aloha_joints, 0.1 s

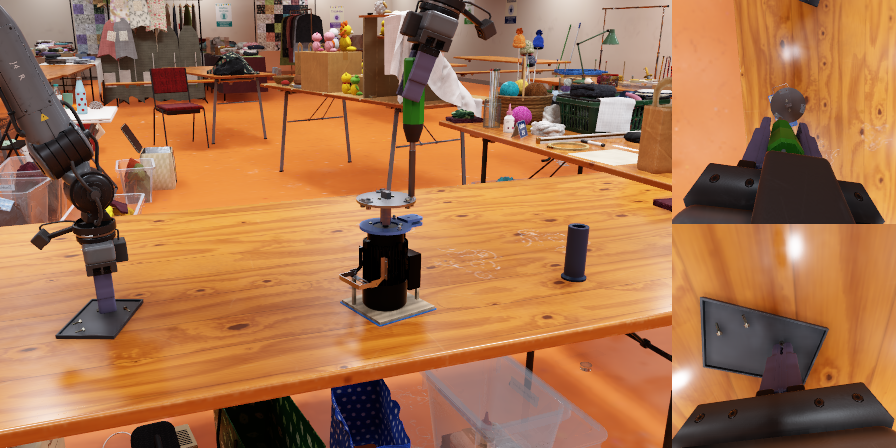R joints -1 50 -85 77 -3 -24 10, 59 -348 775, 1 3 -100, -98 20 0, 2. L joints 73 39 -98 113 -63 -5 41, 350 87 1139, -16 -30 -94, -88 48 -1, 37. Torso joints 719. Base. Camera 1160 -602 1236, -79 53 -29, 56 83 -1
[1.276, 0.682, -1.716, 1.970, -1.108, -0.080, 0.710, 0.39, -0.014, 0.878, -1.491, 1.337, -0.048, -0.426, 0.167, 0.02, 0.719, 0.000, 0.000, 0.000]

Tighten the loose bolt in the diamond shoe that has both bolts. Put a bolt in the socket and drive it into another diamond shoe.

[1.273, 0.681, -1.717, 1.966, -1.105, -0.082, 0.707, 0.00, -0.014, 0.876, -1.492, 1.334, -0.047, -0.423, 0.167, 0.00, 0.719, 0.000, 0.000, 0.000]
